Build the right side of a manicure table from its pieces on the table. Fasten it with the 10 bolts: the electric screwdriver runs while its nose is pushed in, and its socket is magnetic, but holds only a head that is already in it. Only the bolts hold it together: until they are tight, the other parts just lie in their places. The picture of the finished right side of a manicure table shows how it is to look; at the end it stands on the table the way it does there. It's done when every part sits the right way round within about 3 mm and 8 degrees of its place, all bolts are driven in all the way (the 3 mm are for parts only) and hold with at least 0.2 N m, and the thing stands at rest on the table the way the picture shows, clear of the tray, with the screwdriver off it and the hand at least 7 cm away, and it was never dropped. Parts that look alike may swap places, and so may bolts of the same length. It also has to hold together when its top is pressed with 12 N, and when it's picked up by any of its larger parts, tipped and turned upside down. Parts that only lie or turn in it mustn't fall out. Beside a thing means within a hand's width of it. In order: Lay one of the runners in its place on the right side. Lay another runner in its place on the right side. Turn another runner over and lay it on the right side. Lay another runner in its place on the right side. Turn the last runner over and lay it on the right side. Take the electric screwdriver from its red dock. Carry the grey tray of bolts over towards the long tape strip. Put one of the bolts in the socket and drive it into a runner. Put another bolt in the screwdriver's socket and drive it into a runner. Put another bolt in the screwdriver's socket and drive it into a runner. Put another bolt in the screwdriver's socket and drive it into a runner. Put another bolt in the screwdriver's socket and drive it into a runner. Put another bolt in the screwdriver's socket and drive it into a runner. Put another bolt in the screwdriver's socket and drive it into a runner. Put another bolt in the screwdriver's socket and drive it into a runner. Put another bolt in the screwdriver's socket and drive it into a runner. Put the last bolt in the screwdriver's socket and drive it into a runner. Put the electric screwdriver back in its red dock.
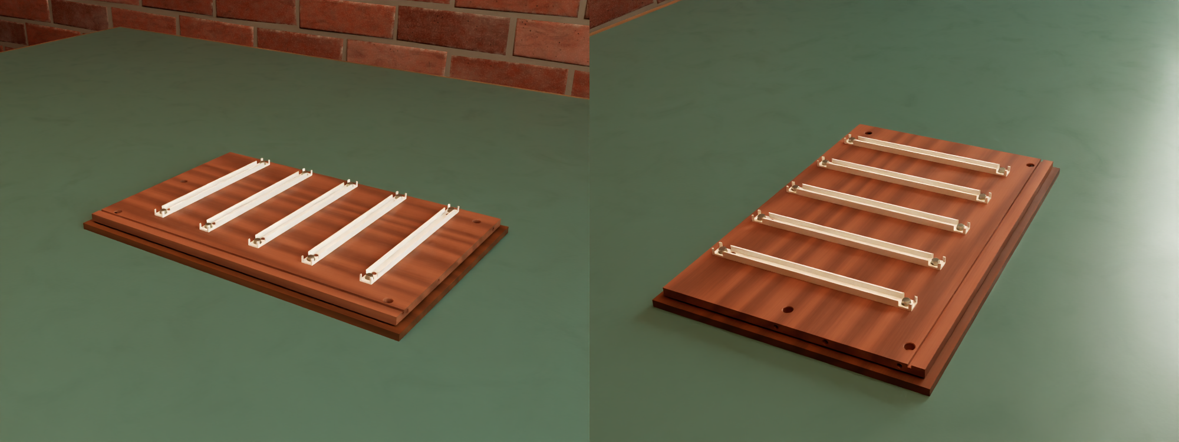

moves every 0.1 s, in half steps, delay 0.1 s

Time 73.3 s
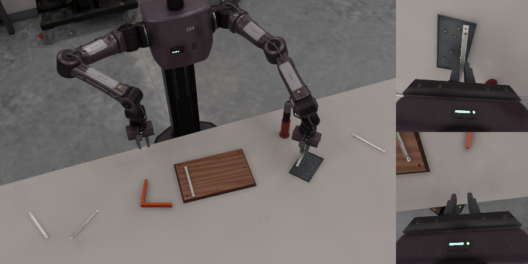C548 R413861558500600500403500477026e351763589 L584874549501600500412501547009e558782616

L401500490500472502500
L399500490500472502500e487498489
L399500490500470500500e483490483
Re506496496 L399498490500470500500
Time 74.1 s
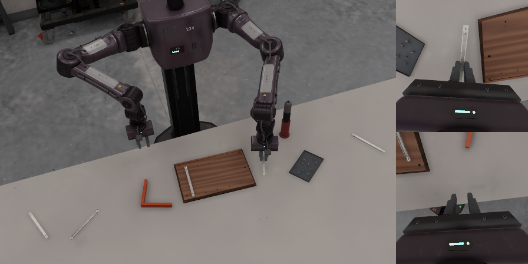C548 R413861559500600500403500477026e352762589 L540874543500600500400500504009e554780612

Re506496496 L403498488500472500500
L409500493500474500500
L425506496498478502500
L448518500498484502500e459514483
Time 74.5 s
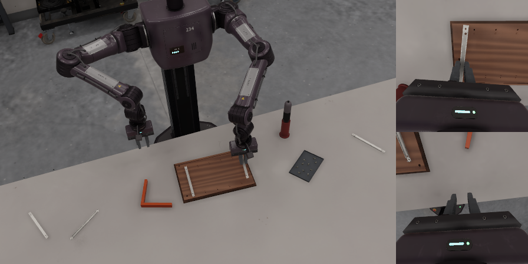C548 R413860559500600500403501477026e352762589 L518874540501600500401501484009e543779606

Re504500496 L470520498500490500500
L486524499e473514490
Re502508498 L498522502
L502508500
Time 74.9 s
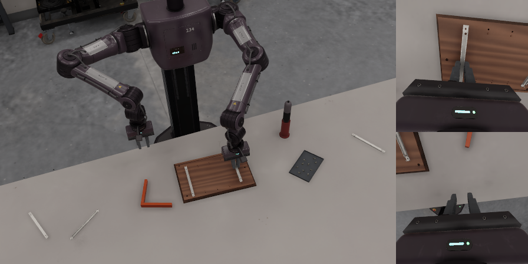C548 R413861559500600500403501477026e352763589 L512880539501600501402501478009e536782604

L502510504
L502508506
hold
hold
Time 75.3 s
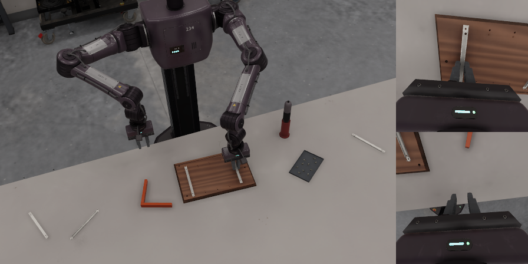C548 R413861559500600500403500477026e352762589 L512881539500600500402501478009e535782603

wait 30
L502500504
L502502504
L504504502498498500500
L504506502
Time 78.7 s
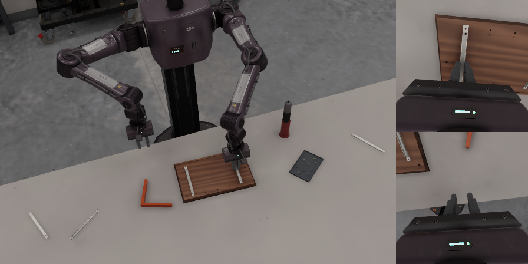C548 R413861559500600500403501477026e352762589 L513882539500600500402500478009e535782603

L502508504
L502508504
L502508504
L502506504
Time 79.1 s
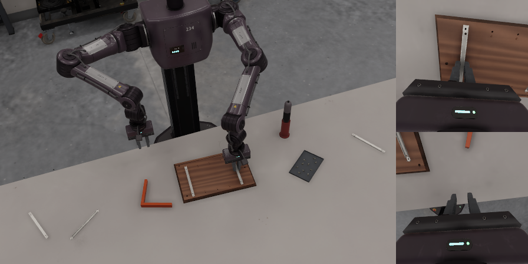C548 R413861559500600500403501477026e352762589 L513884539500600500403500477009e535783604

hold
L502502504
L502504504
hold
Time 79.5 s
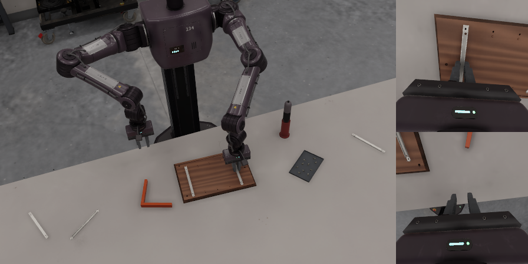C548 R413860559500600500403501477026e352762589 L513885539500600500403500477009e535784604

L502506502
hold
hold
hold
hold
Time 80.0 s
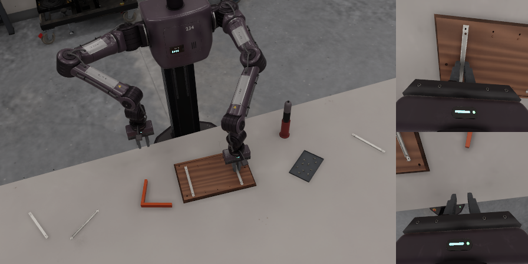C548 R413861559500600500403501477026e352762589 L513885539500600500403500477009e534784603

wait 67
L502504504
L502502504500500500517
hold
hold
hold
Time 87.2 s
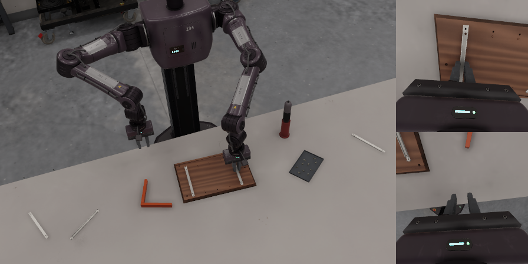C548 R413861559500600500403501477026e352762589 L513885539500600500403500477009e535784603

hold
hold
hold
L506498503
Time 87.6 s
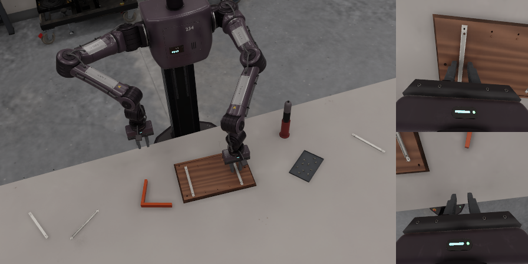C548 R412861559501600500403501477026e352762589 L512885539500600500403500478026e534784603

L506490503
L504472504
L500458506
L500454506
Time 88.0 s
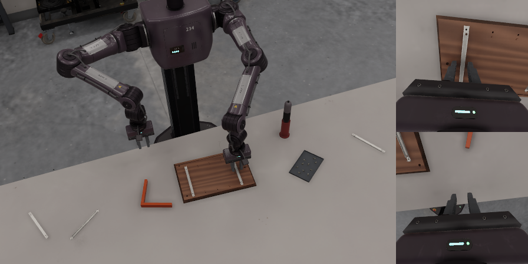C548 R413861558500600500403500477026e352762589 L513882539500600500403500477026e536783604

L502456504
L500468504
L500480504
L500490504
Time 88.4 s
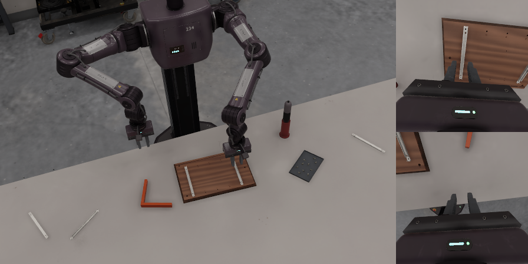C548 R413860559500600500403501477026e352762589 L513873539500600500403500477026e539778604

hold
hold
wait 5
B500498500
B500492501
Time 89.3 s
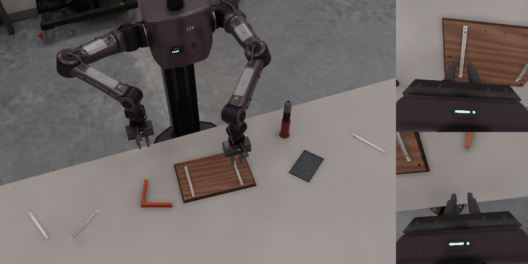C548 R413861559500600500403501477026e352762589 L513872539500600500403500477026e539777604

B499483502
B499475503
B499467504
B498460505
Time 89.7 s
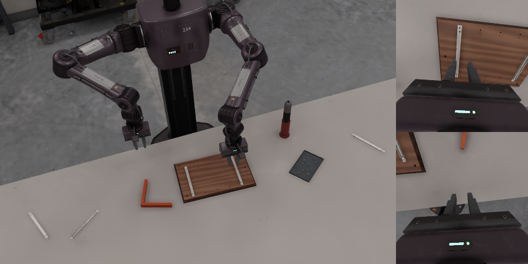C548 R408860557500600500403500476026e346762587 L508872538500600500403500477026e533777603

B498454506
B498449507
B498446507
B498443508
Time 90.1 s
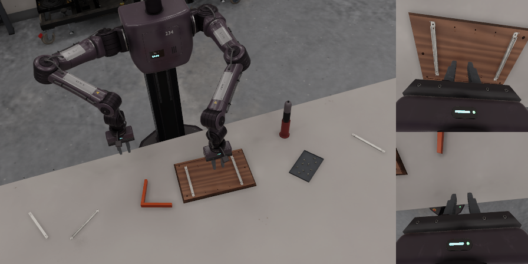C548 R390860551500600500403500474026e328762580 L491872534500600500403500475026e515777600

B498442508
B498442508
B498443507
B498445507
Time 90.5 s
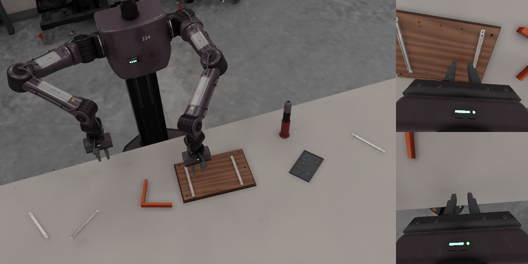C548 R367861543501600500404501472026e305762570 L469872528500600500404500473026e491777595

B498449507
B498454506
B499459505
B499466504
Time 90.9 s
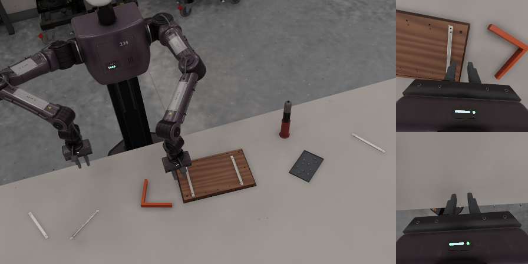C548 R348861535501600500405501470026e285762561 L449872523500600500404500471026e471777590

B499475503
B499483503
B500491502
hold
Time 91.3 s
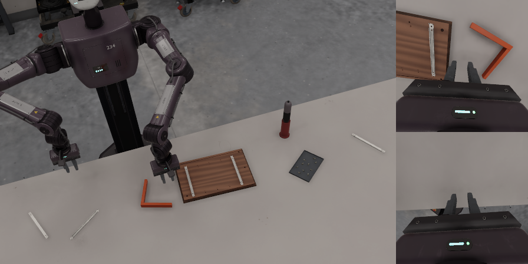C548 R337861531501600500405501469026e275762556 L439872519500600500405500470026e460777587

hold
hold
hold
hold
